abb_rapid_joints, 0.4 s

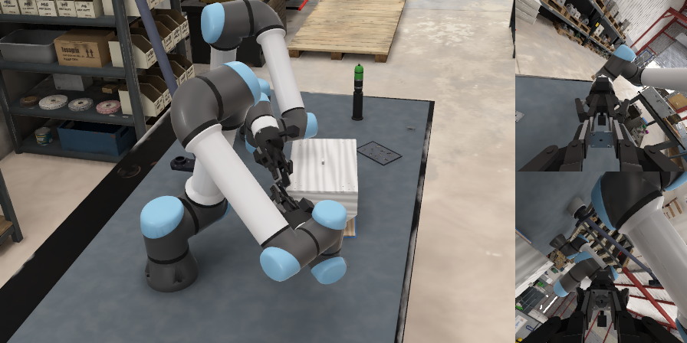R joints -28 21 108 29 67 38, 361 -321 253, -62 77 15, -51 -54 66, 27. L joints 56 28 106 203 86 43, 352 -280 281, 47 -81 -34, -50 -56 66, 30. Camera 736 -1582 1143, -28 80 -53, 95 29 -6
T_ROB_R: MoveAbsJ [-27.8,20.7,108.1,29.3,66.8,38.4], vmax, fine, tool0;
T_ROB_R: g_MoveTo 26.6;
T_ROB_L: MoveAbsJ [55.8,28.0,105.6,203.3,85.9,43.3], vmax, fine, tool0;
T_ROB_L: g_MoveTo 30.2;

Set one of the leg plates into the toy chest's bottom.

T_ROB_R: MoveAbsJ [-27.8,20.9,108.1,29.4,66.8,38.4], vmax, fine, tool0;
T_ROB_R: g_MoveTo 20.6;
T_ROB_L: MoveAbsJ [55.9,28.1,105.4,203.3,86.1,43.3], vmax, fine, tool0;
T_ROB_L: g_MoveTo 22.6;
